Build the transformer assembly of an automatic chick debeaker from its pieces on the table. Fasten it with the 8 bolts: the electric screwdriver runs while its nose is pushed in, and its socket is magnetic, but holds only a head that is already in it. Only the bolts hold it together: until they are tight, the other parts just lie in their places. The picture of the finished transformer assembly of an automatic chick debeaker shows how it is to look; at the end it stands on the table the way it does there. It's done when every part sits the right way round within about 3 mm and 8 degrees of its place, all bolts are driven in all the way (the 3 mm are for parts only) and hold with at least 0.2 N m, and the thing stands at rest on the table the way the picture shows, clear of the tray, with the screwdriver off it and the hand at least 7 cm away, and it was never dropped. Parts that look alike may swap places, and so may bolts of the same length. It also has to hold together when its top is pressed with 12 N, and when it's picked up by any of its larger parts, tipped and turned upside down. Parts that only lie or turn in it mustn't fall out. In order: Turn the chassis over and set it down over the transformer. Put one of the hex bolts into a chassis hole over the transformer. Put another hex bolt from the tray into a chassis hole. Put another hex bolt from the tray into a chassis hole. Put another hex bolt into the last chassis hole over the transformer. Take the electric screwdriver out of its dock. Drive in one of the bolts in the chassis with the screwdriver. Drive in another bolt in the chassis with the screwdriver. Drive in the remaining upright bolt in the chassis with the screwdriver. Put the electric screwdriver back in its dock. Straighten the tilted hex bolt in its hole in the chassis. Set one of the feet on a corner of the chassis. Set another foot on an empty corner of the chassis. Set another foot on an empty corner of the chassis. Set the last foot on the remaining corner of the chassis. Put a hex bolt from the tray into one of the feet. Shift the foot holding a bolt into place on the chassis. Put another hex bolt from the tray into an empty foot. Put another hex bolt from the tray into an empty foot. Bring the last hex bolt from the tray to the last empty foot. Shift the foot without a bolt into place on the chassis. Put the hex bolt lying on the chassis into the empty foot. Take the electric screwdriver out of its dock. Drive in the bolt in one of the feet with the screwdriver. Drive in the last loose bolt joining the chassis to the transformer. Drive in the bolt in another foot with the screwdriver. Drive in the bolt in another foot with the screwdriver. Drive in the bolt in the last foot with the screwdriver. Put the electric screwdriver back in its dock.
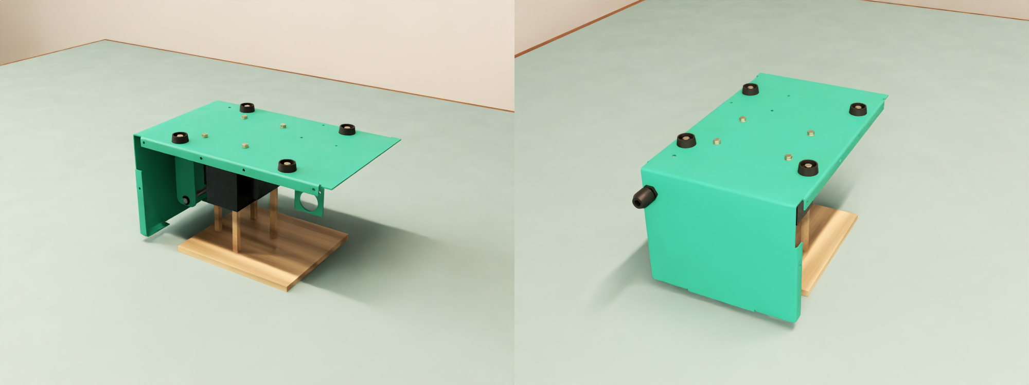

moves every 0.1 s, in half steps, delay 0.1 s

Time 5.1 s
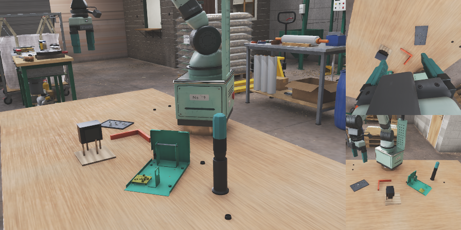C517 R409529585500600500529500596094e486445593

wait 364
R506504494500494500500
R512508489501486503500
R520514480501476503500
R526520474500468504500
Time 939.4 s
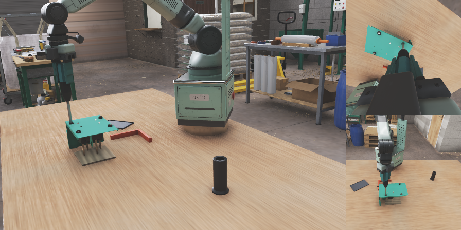C517 R402551534500600501410499544034e466464576

hold
hold
hold
hold
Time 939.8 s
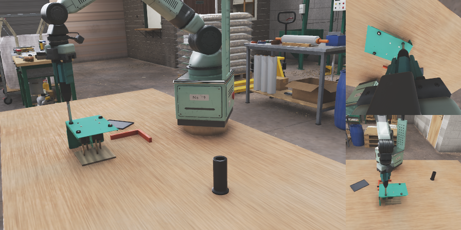C517 R402551534500600502410499544034e466464576

hold
hold
R500508500
hold
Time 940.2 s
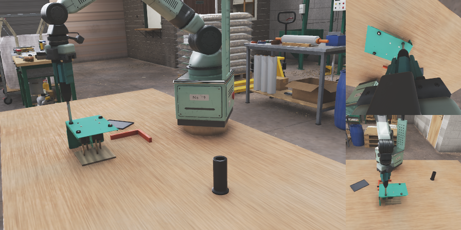C517 R402551534500600501410499544034e466464576

hold
hold
hold
hold
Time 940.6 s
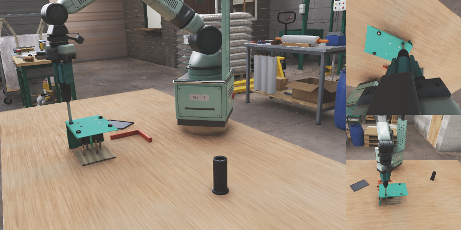C517 R402551534500600502410499544034e466464576

hold
hold
hold
R500508500
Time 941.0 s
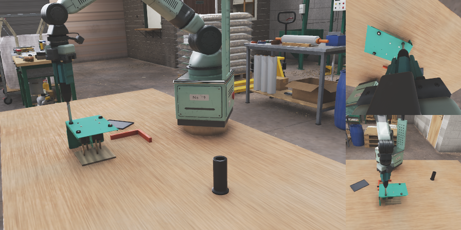C517 R402551534500600502410499544034e466464576

hold
hold
hold
hold
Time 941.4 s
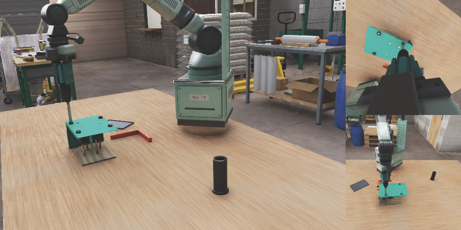C517 R402552534500600502410499544034e466464576

hold
hold
R500508500
hold
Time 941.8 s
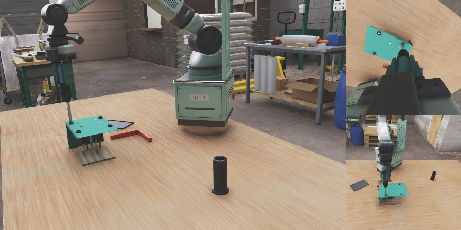C517 R402552534500600502410499544034e466464576

hold
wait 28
R500502500
R500492500
R500478500
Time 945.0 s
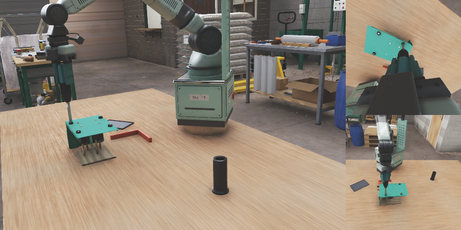C517 R402551534500600502410499544034e466464576

R503464502
R517454511500506500500
R538460522500514500500
R560474536500522500500
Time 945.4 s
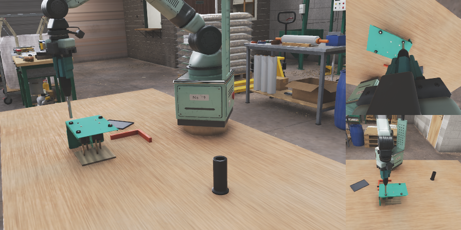C517 R404545535500600501411499545034e469461577

R577490546498526499500
R577496546498528499500
R569496541500524500500
R548496528500516500500
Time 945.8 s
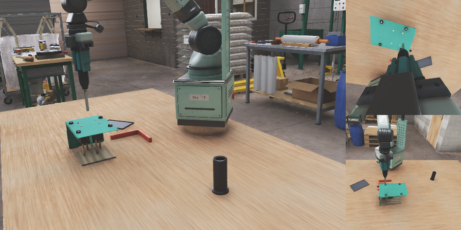C517 R419542544500600500421500561034e482449583

R527498517500510500500
R514498509
hold
hold
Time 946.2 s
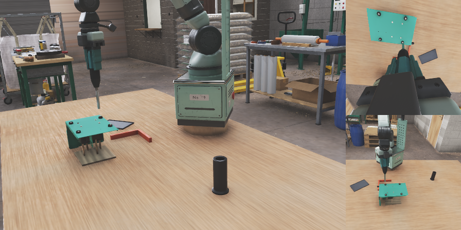C517 R426542549499600500426499568034e488445585

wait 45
R500498500
R500506500
R500512500499500502500
R503514499
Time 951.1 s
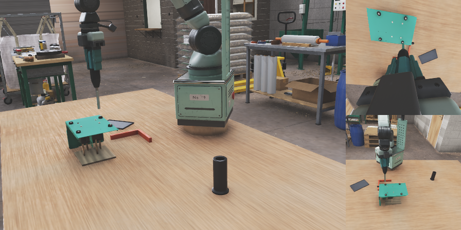C517 R426544549499600500426499568034e488445585

R503514499
R500514500
R500514500
R500512500
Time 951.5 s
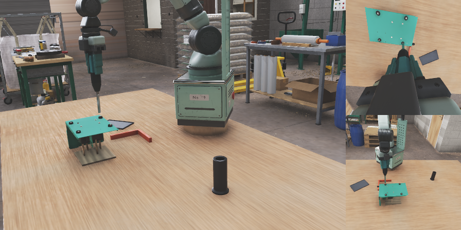C517 R427547549499600500426499568034e487445585

R500508500
hold
R502500501
hold
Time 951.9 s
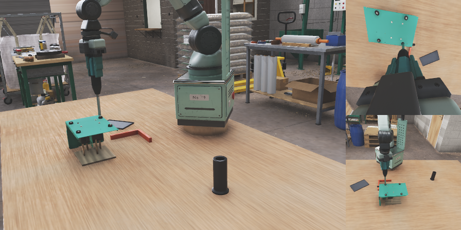C517 R427549549499600500426499568034e486446584

hold
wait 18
R500500500
hold
R500500500
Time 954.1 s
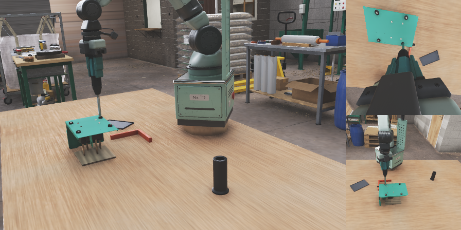C517 R427549549499600500426499568034e486446584

R500500500
R500500500
R500500500
R500500500
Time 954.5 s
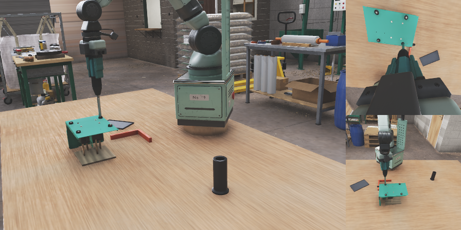C517 R427550549499600500426499568034e486446584

R500500500
hold
hold
hold
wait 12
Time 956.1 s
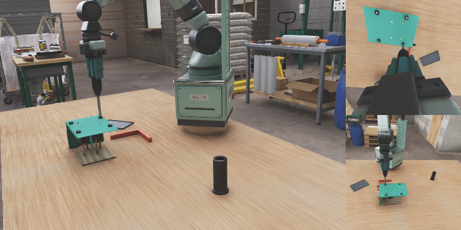C517 R427550549499600499426500568034e486446585

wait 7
R500498500
R500498500500500500500
hold
hold
R498498499
R497498498501500498500
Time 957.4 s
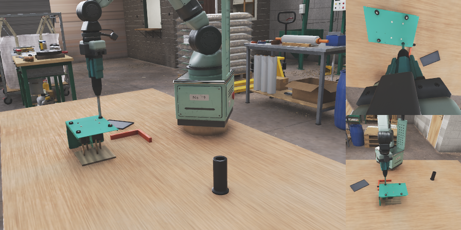C517 R427550549499600499426500568034e486446585

R495498497502500497500
hold
R498498499501500498500
hold
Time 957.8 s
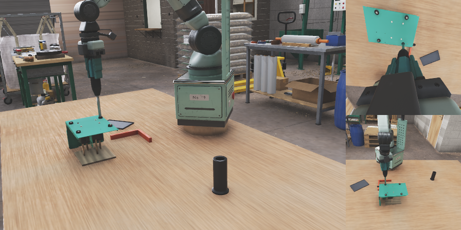C517 R426550548501600500426500568034e484447584

hold
hold
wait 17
R498498499
R497498501499500497500
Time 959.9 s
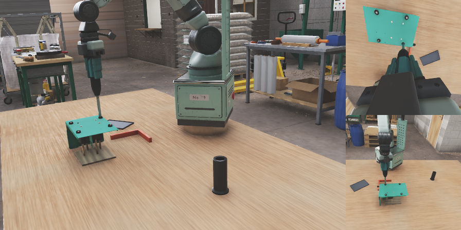C517 R426550548501600501426500568034e484447584

hold
hold
hold
hold
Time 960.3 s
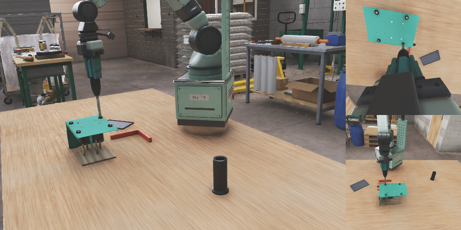C517 R426550548502600500426501568034e483448584

R500500500
R500502500
R500504500
hold
R500504500
R500506500
hold
R500506500
hold
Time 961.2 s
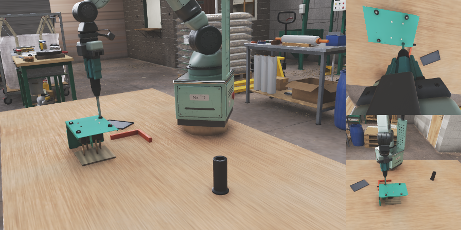C517 R425551548502600501426501568034e483448584

R500506500
hold
R500506500
hold
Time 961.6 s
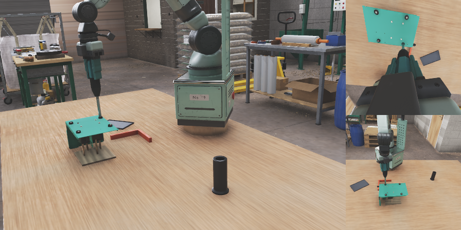C517 R425551548503600501426501568034e483448584

R500506500
hold
hold
R502506501
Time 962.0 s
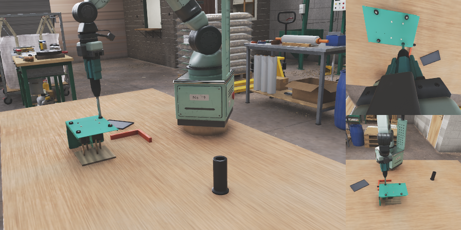C517 R425551548503600501426502568034e483448584

hold
R500506500
hold
hold
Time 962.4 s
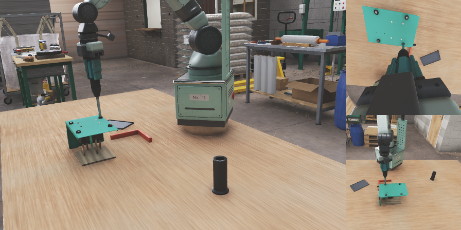C517 R425551548503600501426501568034e483448584

hold
hold
hold
R500506500
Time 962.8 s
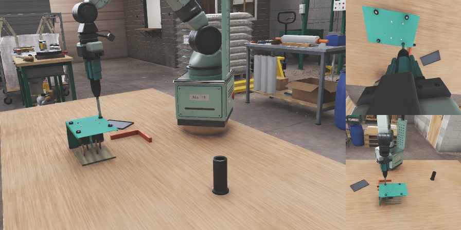C517 R425551548503600501426501567034e482448584

hold
hold
hold
R500506500
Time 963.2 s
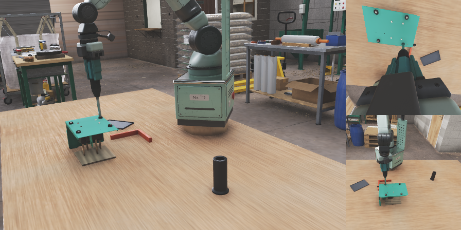C517 R425551548503600501426501568034e482448584

hold
hold
hold
hold
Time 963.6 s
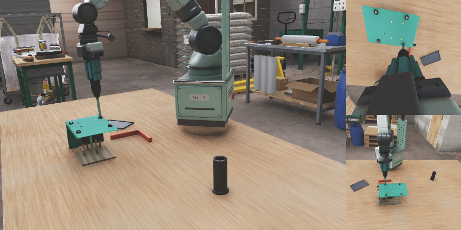C517 R425552548503600501426502568034e482449584

R500506500
hold
hold
hold
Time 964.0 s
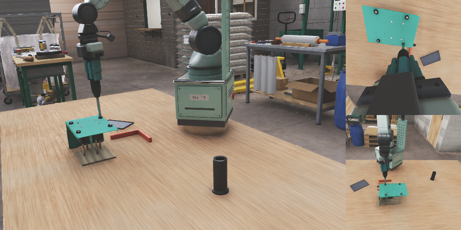C517 R425552548503600501426502567034e482449584

R500506500
hold
hold
hold
hold
hold
R500506500
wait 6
Re492504509
hold
hold
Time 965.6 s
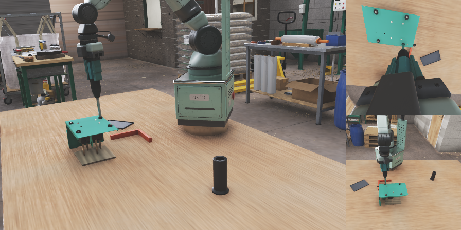C517 R425552548503600501426501568034e482449584

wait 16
R502500501
R502490501
R500474500
R502458497
